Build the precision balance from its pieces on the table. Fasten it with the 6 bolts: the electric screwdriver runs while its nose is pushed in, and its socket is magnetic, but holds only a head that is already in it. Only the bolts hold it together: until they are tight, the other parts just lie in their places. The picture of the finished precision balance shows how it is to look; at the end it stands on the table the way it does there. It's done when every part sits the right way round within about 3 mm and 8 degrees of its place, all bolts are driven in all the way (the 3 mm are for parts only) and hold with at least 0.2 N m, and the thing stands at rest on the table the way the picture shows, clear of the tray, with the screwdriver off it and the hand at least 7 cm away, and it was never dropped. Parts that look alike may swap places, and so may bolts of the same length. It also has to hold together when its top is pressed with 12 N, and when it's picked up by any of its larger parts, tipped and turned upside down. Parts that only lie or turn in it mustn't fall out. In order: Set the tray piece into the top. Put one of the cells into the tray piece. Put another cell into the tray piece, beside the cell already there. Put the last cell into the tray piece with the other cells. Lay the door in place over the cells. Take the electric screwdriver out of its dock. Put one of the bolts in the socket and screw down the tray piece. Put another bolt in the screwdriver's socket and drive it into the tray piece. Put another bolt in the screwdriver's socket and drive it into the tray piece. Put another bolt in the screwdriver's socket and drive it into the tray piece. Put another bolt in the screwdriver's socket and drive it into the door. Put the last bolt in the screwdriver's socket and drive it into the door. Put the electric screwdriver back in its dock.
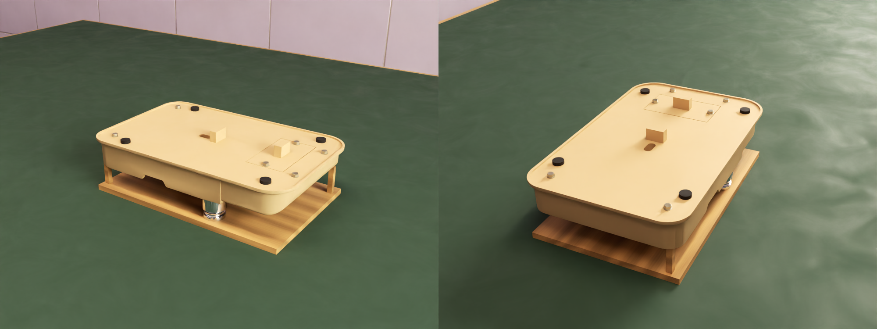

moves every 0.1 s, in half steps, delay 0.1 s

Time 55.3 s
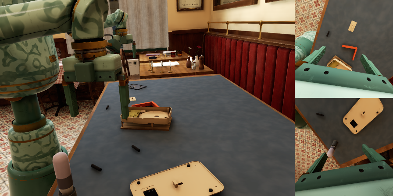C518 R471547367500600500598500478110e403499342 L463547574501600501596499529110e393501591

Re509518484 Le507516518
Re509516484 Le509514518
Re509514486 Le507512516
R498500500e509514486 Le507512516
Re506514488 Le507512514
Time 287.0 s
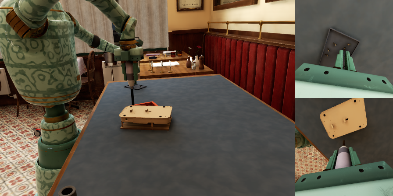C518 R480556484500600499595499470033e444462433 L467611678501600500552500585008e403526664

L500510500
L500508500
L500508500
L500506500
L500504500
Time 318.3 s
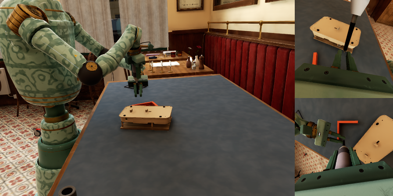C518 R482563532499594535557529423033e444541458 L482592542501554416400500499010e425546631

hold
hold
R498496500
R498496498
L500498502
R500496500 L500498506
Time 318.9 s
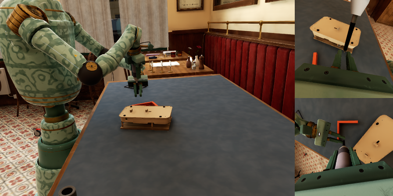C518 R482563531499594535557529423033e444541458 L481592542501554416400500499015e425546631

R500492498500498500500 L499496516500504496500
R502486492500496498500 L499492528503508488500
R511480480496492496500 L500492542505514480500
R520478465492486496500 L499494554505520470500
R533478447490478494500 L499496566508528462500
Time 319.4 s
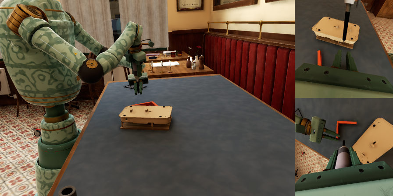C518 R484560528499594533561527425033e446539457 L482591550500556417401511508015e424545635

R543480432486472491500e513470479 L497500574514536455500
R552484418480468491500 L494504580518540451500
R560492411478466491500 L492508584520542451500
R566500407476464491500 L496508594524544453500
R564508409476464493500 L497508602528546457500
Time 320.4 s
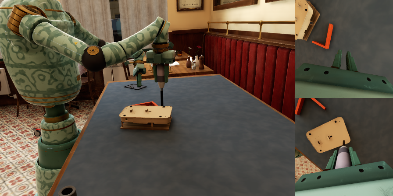C518 R512562488499600502594501467033e452527452 L480595602499586450473548583015e415534654

R506508490 L501518614533556476500
R500500498 L501518612533558478500
L497518608531560481500
L495518604529562485500
L499518598527562487500
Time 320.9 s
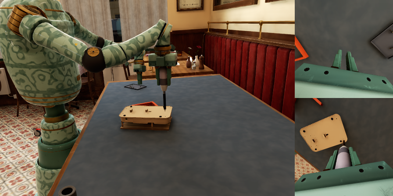C518 R514564486500600500595500470033e451528453 L480600632499597477531522592015e412529658

L501520596525564489500
L500520592522564491500
L500518582518556495500
L501520570512548497500
L501522556508538496500
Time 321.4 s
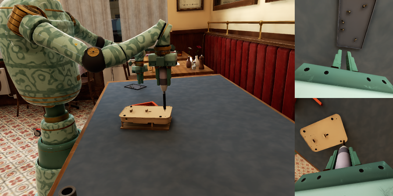C518 R514564486500600501595500470033e451528453 L480605655499600496575503566015e411528659

L498524546506526498500
L499520530504514498500
hold
hold
hold
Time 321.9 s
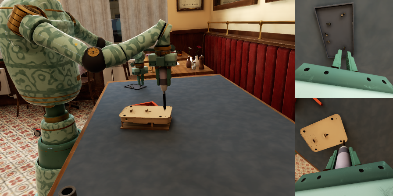C518 R514564486500600500595500470033e451528453 L480610665500600500588500548015e412530657

hold
hold
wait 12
L498500500500500500494
L498504500500496500500
L500508502500492500500
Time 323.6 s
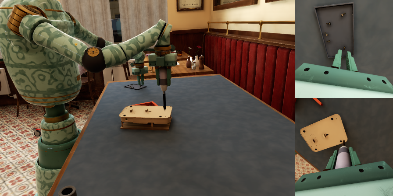C518 R514564486500600501595500470033e451528453 L480610665500600500587500549011e412530658

L500510502500490500500
L500510500500492500500
L500512498
L500510498500498500500
L498508500
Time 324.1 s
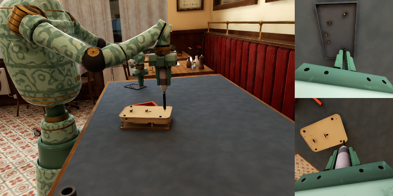C518 R514564486500600501595500470033e451528453 L480613665500600500584500554009e413531656

L498508500
L498506500
hold
L498504500
hold
L498500500
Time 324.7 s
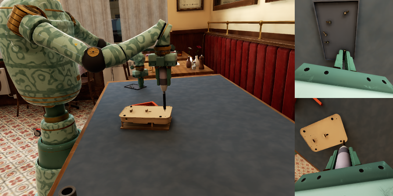C518 R514564486500600501595500470033e451528453 L480615665500600500584500555009e414532655

hold
hold
hold
hold
hold
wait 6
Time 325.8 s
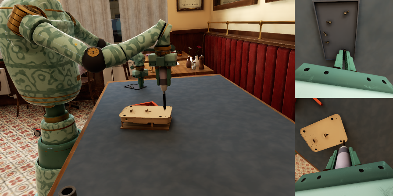C518 R514564486500600501595500470033e451528453 L480615665500600500584500555009e414532655

hold
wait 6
L498500500500500500503
R498502500 L498500500500500500503
R500510500 L500500500500500500489
R500516502
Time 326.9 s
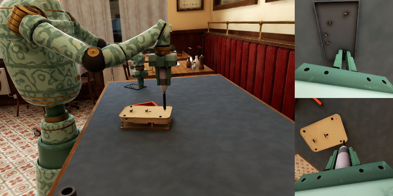C518 R514564486500600501595500470033e451528453 L480615665500600500584500555012e414532655

R502518502 L500500500
R500514502
R498510500
R498508500
R500506500
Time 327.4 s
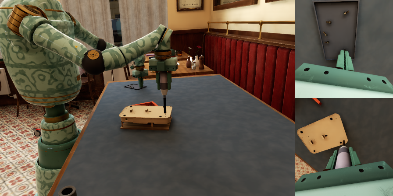C518 R514569486500600501595500470033e450530454 L480615665500600500584500555002e414532655

hold
L498496500
L498488500
L500478500
L500474500
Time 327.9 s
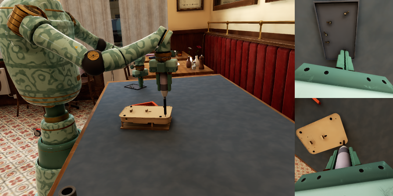C518 R514570486500600501595500470033e450531455 L480614665500600500584500555002e413532656

L500478500
L500486500
hold
hold
hold
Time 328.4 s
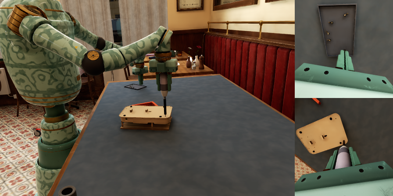C518 R514570486500600501595500470033e450531455 L480609665500600500584500555002e413530657

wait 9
R500498500
R500500502
R498500502
R496500502
R496500500
R496500498
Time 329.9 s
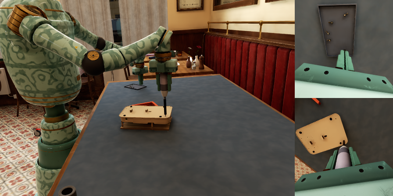C518 R514570487500600500595500470033e450531455 L480609665500600500584500555002e413530657

hold
R498498496
R500498496
R502498498
R504498502
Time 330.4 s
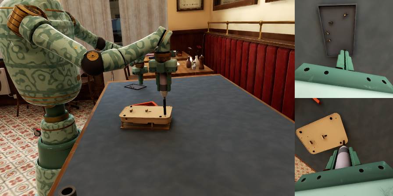C518 R514570486500600501595500470033e450531454 L480609665500600500584500555002e413530657

R502498504
R498498504
R496498504
R494498502
R496500500
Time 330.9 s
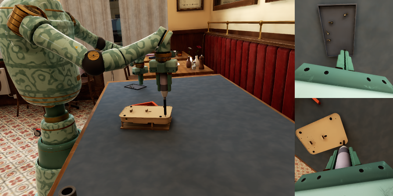C518 R514570487500600500595500470033e450531455 L480609665500600500584500555002e413530657

R500500498
hold
hold
hold
hold
Re510462466
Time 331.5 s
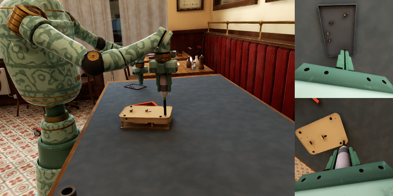C518 R514571486500600500595500470033e450531455 L480609665500600500584500555002e413530657

R498498500
R498502496
R498508500
R500510500
R498512500
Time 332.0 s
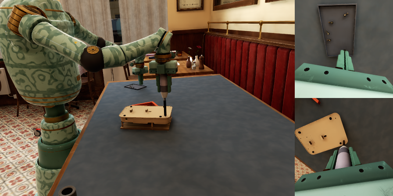C518 R514572486500600500595500470033e451527451 L480609665500600500584500555002e413530657

R498510500
hold
R498508500
R498510500
hold
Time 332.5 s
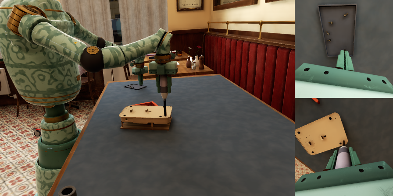C518 R514572486501600500595500470033e451527451 L480609665500600500584500555002e413530657

hold
hold
R498510500
hold
hold
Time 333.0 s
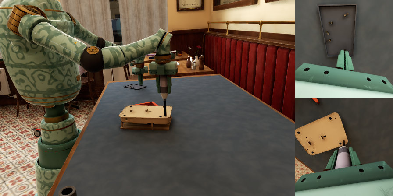C518 R514573486501600500595500470033e451528451 L480609665500600500584500555002e413530657

hold
hold
R498510500
hold
hold
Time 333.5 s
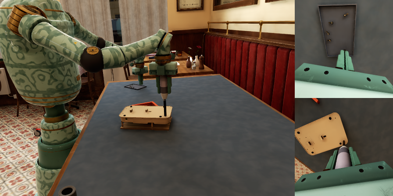C518 R514573486501600500595500470033e451528451 L480609665500600500584500555002e413530657

hold
R498510500
hold
hold
R498510500
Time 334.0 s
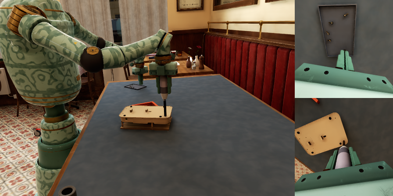C518 R514573486501600500595500470033e451528451 L480609665500600500584500555002e413530657

hold
R498510500
hold
hold
R498510500
